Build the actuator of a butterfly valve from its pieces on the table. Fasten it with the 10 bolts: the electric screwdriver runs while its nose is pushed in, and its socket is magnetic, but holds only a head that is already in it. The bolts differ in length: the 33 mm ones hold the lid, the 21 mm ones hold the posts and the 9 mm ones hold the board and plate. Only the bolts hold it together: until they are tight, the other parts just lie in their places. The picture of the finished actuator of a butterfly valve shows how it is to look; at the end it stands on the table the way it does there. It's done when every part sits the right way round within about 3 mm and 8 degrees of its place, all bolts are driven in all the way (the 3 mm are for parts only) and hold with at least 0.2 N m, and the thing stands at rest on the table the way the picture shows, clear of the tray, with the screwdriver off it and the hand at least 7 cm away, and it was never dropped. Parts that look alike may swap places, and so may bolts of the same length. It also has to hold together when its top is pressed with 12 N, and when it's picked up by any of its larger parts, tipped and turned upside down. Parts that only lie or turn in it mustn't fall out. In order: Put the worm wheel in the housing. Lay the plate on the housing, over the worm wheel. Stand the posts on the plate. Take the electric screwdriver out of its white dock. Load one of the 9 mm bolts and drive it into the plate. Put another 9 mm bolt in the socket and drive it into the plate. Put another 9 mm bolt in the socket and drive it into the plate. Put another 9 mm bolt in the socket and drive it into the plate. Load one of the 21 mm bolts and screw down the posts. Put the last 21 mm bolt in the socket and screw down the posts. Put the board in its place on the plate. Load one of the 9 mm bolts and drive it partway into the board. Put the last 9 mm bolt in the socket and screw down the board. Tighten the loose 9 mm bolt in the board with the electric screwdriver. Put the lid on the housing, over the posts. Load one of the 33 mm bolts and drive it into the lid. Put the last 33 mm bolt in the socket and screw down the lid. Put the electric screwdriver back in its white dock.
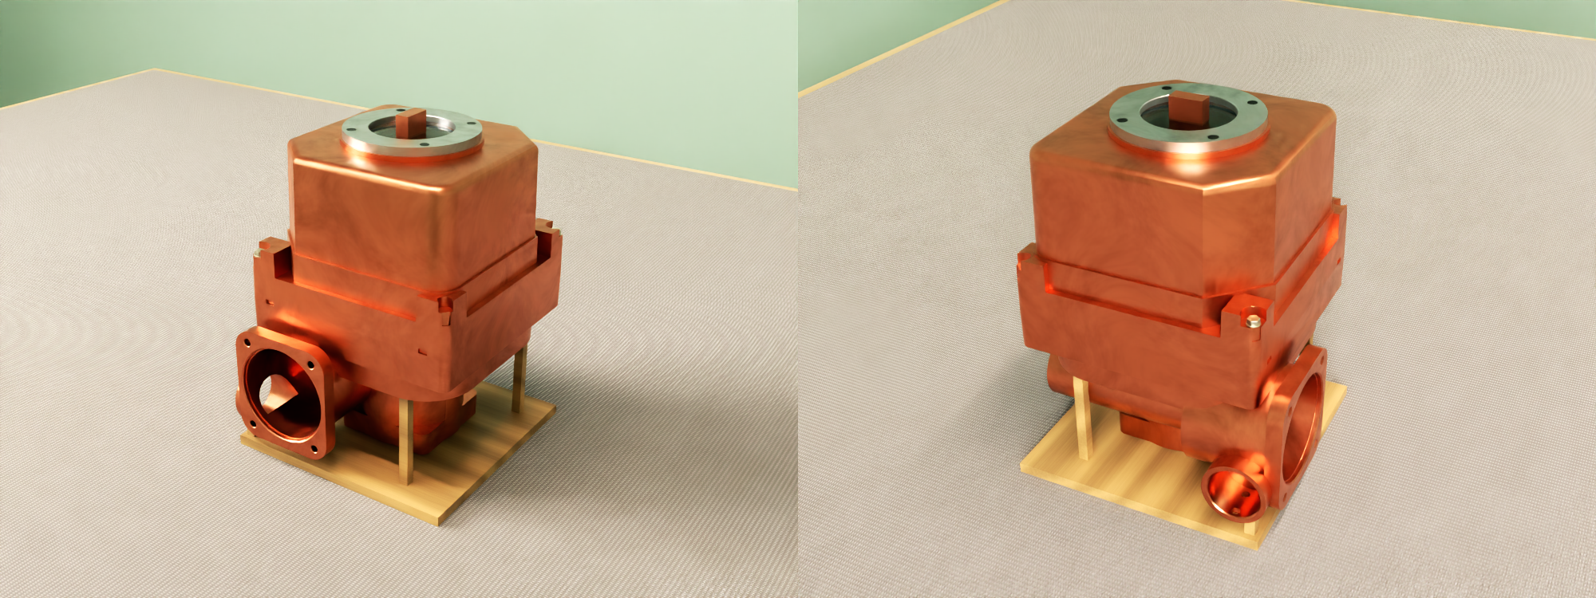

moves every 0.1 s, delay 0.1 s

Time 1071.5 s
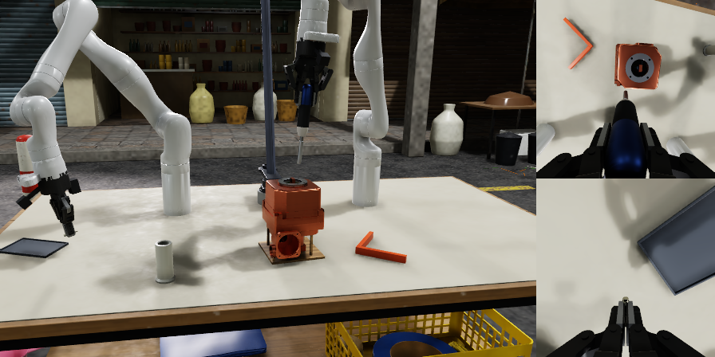C515 R372618536518598502429511570001e364482589 L520533561485599497407485467032e571460631

R535490502495475488500 L470502485495500526500
R535491502494477488500 L472517485496500525500
R534491502493477489500 L476527487496500522500
R536492503492477489500 L482534489496499518500
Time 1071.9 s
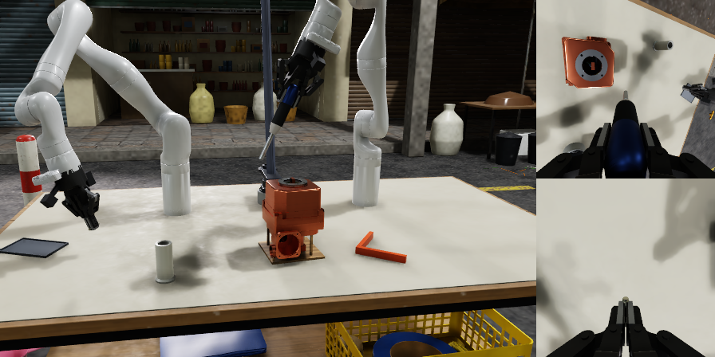C515 R386614537531595503413527542001e360484592 L510535555455589493416456469032e575460633

R537491502491477488500 L487533493497499514500
R536490502490477488500e480516506 L493525495498499509500
R535489502490477488500 L497514497499499505500
R535489502489478488500
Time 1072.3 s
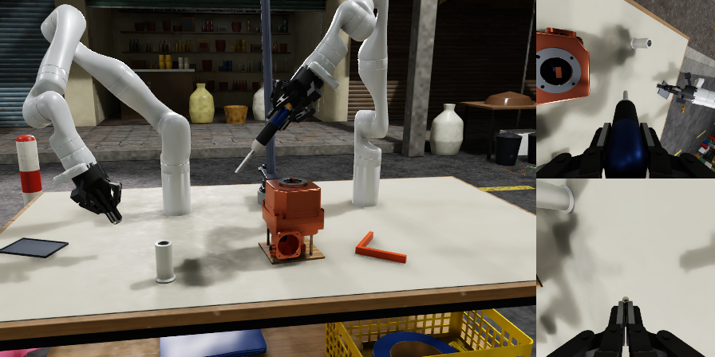C515 R402609538544590504410544506001e354489594 L504548552438578489427438470032e576460630

R535490502488478488500 L500502500
R535490503487479488500
R535490503486479487500
R535489502486480487500e478528498
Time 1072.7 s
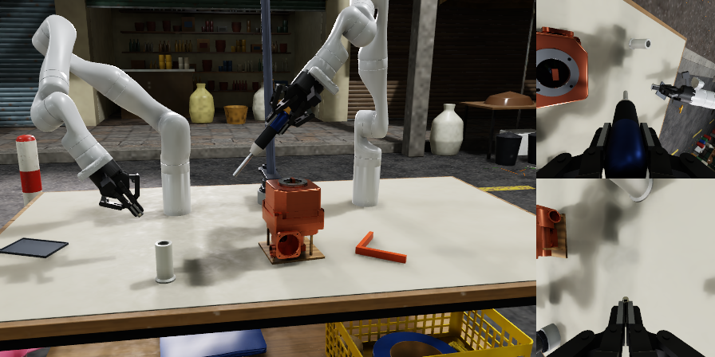C515 R417604539557582505423556470001e347496595 L503550551437577489428437470032e576460629

R536489501485481487500
R536490501484481487500
R536491501484482487500 L500499500500500501500
R536490502483483487500
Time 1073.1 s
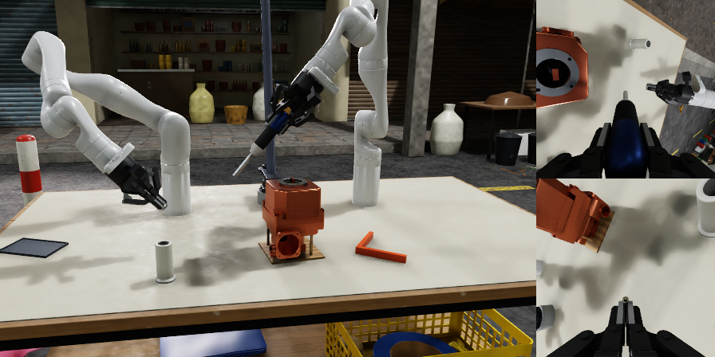C515 R434599541571570507451556433001e337511591 L503550551437577489428437470032e576460629

R537489502482483487500
R536489502481484487500
R535489502481484487500
R535489502481486487500e491542483
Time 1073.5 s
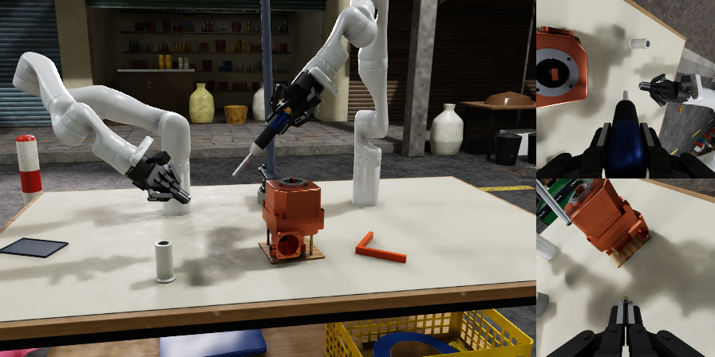C515 R449594542581558509480541411001e332526585 L503550551437577489429437470032e576460629

R535489501481487487500
R535490502481488487500
R531491503482489488500
R525492502485491490500
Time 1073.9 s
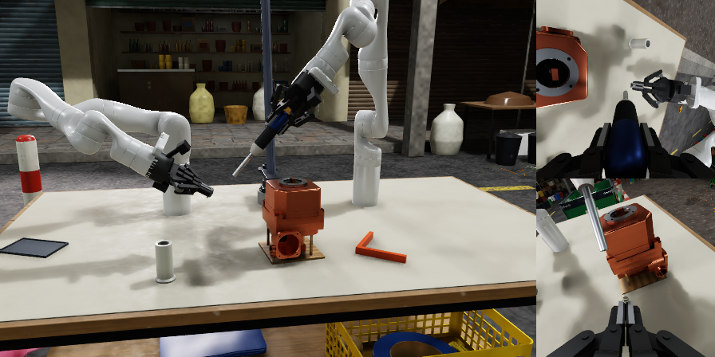C515 R463590544589545511504516401001e330543577 L503550551437577489429437470032e576460629

R518494501488494493500
R512496501492496495500
R507497501496498497500
hold
